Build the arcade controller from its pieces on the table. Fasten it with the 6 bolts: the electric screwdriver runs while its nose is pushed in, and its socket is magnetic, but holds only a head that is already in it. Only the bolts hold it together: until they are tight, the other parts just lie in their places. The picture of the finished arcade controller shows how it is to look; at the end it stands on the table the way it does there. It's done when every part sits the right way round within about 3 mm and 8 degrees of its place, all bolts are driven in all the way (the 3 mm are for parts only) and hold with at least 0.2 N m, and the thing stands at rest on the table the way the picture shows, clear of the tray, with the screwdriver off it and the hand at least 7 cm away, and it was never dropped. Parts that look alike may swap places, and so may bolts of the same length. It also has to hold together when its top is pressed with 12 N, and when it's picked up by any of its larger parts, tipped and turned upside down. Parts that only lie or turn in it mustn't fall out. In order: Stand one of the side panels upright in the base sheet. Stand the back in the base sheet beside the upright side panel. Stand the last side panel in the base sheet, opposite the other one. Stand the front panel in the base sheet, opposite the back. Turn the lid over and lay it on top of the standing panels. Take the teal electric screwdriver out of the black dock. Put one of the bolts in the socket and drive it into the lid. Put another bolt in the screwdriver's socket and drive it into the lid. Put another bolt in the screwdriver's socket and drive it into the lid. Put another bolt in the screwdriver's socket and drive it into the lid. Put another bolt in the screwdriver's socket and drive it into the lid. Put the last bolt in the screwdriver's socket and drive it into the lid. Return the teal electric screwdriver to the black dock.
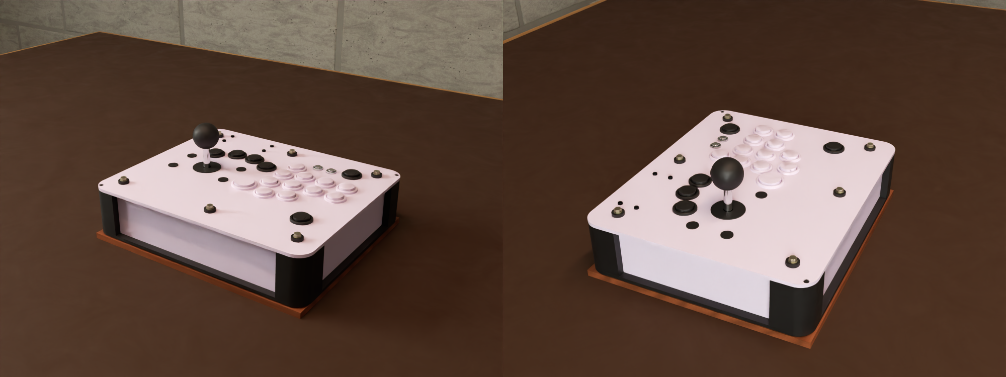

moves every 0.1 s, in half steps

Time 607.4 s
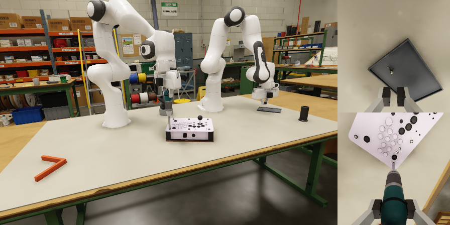C517 R496547471500600501547501412033e417439539 L666593578501600500595499530010e610446582

hold
hold
hold
R498514501
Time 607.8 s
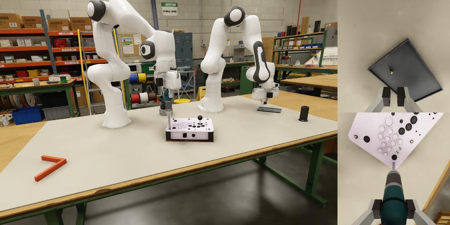C517 R496547471500600501547501412033e417439539 L666593578501600500595499530010e610446582

hold
hold
hold
hold
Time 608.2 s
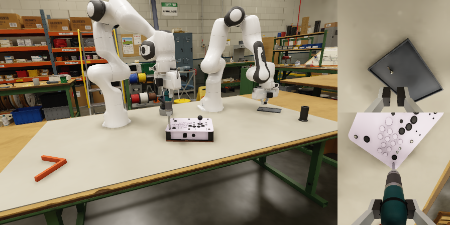C517 R496547471500600501547501412033e417439539 L666593578501600500595499530010e610446582

hold
hold
hold
R501514502
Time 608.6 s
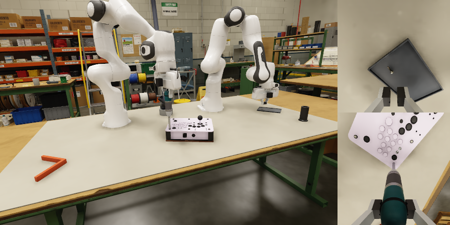C517 R496547471500600501547501412033e417439539 L666593578501600500595499530010e610446582

hold
hold
hold
hold
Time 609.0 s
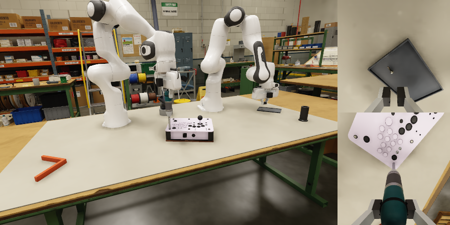C517 R496547471500600501547501412033e417439539 L666593578501600500595499530010e610446582

hold
hold
R498514501501500497500
hold
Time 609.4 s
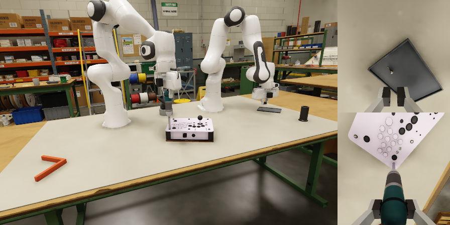C517 R496547471500600501547501412033e417439539 L666593578501600500595499530010e610446582

hold
R499512503
hold
R499514503
hold
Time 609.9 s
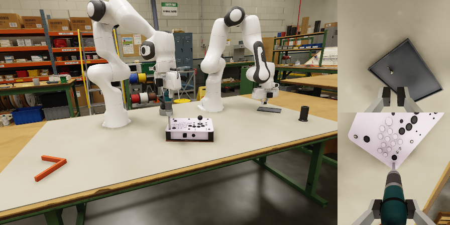C517 R496547471500600501547501412033e417439539 L666593578501600500595499530010e610446582

hold
hold
hold
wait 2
Re496500484
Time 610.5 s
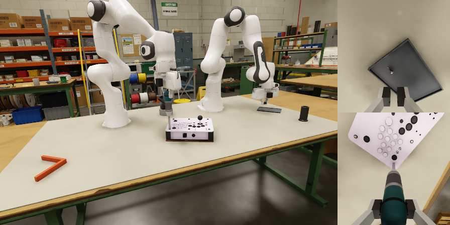C517 R496547471500600501547501412033e417439539 L666593578501600500595499530010e610446582

hold
hold
hold
hold
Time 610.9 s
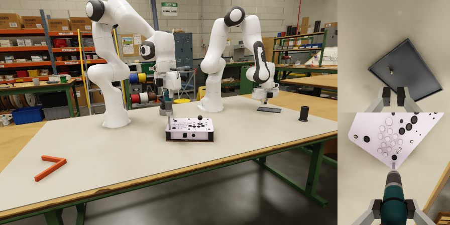C517 R496547471500600501547501412033e416439538 L666593578501600500595499530010e610446582

hold
hold
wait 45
R499512503 L501500497
R499502503 L504496489500496500500
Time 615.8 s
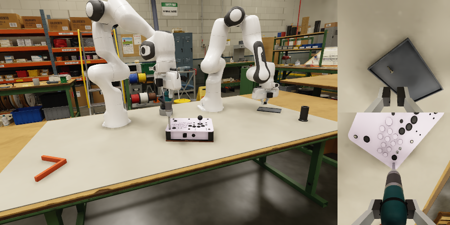C517 R496547471500600501547501412033e416439538 L666593577501600500595500530010e610446582

R501488502 L506492477500492500500
R506470499 L512486456499486498500e484498481
R514458493 L515482444500482500504
R527452487 L513482445500478500500e478500469
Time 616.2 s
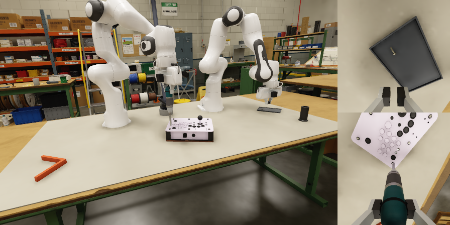C517 R498541470501600502547501412033e415439539 L669589568501600500591499541013e607446579

R534462483 L511486454500478500500
R538466481 L511486454500478500497e466510436
R548460479 L504492476500472500500e462512432
R565450473 L488504512500462500500e468514444
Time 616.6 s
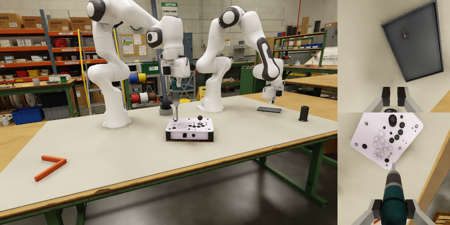C517 R507533466501600502547501412033e418439536 L670587562501600499581500559011e600447568

R577442471 L476516552502458499500e482514460
R578440468 L471522568502466499500e493514468
R579440465 L472522570502474499500e503514474
R580442463 L476518559501480502500e507510483
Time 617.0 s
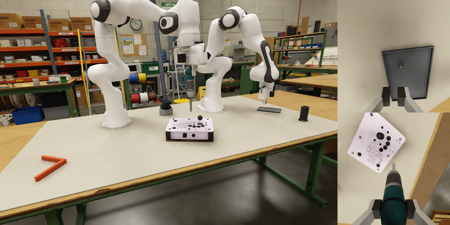C517 R524520459500600502547501412033e426442527 L664591575501600500564499577011e598450562

R574446465 L484512544501486502500
R568452471 L490508529501492502500
R556466477 L495506516500496500500
R539484485
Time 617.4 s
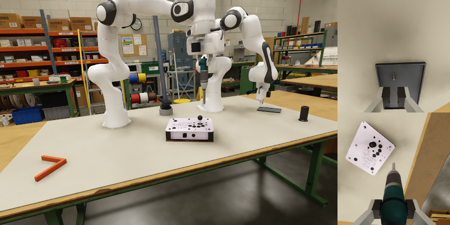C517 R537512453501600502547501412033e435447518 L662593581501600500559500580011e600451561

R522498491
R509508496
R502508499
hold
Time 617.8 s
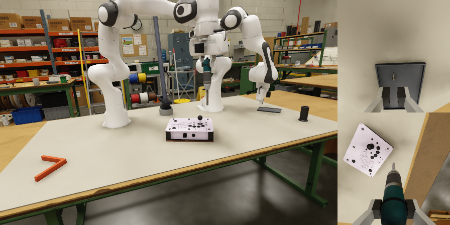C517 R539513453501600502547501412033e438448516 L662593581501600500560500580011e600451561

R498500501
hold
hold
hold
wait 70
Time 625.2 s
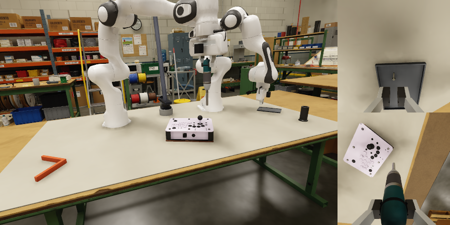C517 R539513453501600502547501412033e437448516 L662593580501600500560500580011e600451561

L501508502
L501518502500502500500
L500532500
L499536498500502500500
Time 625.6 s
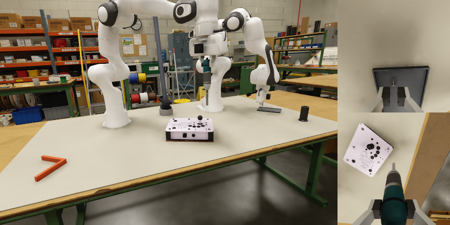C517 R539513453501600501547501412033e437448516 L662598580501600500561499580011e603454558

L499528498501502502500
L500516500
L500510500
hold
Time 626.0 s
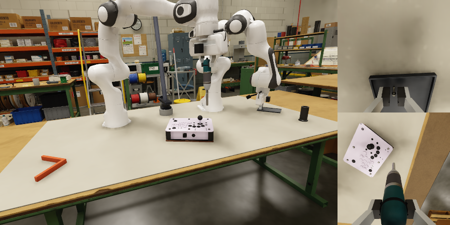C517 R539513453501600502547501412033e437448516 L662601580500600500561500579011e607458554

L500502500
L501502502
hold
L500502500
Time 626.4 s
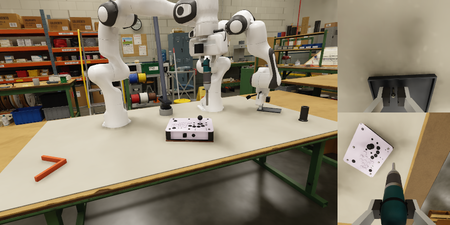C517 R539513453501600502547501412033e437448516 L662602581500600500561500579011e607458553

L499502498
hold
L500502500
hold
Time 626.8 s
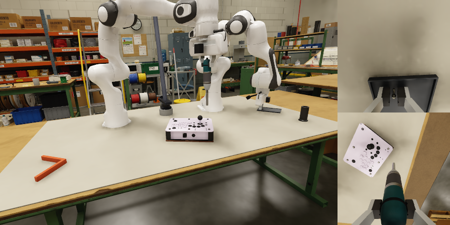C517 R539513453501600502547501412033e437448516 L662602581500600500561500579011e607459553

L501502502
hold
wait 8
L500502500
hold
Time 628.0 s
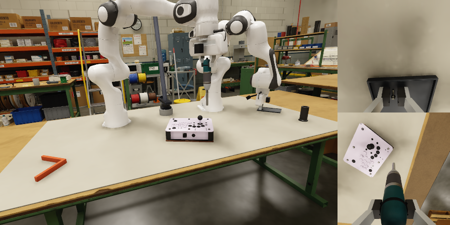C517 R539513453501600502547501412033e437448516 L662603581500600500561500579011e608459553

hold
hold
hold
L500500500500500500489
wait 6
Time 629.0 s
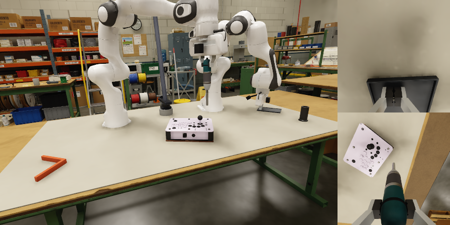C517 R539513453501600502547501412033e437448516 L662603581500600500561500579002e608459553

hold
hold
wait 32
L500496500
L500486500
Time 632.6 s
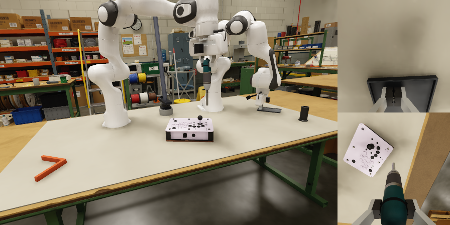C517 R539513453501600502547501412033e437448516 L662602581500600500561500579002e608459553

L501470497500502500500
L503450487500506500500
L501442470500512500500e443458537
L500456437501522502500e435476508
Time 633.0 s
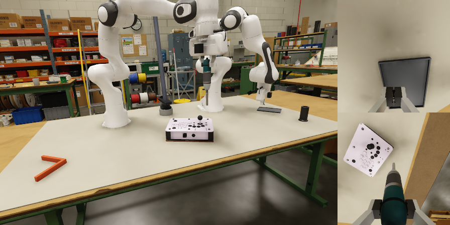C517 R539513453501600502547501412033e437448516 L663592576500600500566500575002e600451560

L500472409502534504500e437498476
R500498500 L500480395500540504500
L499482394498540505500e453508472
L495484395497538508500e456512470
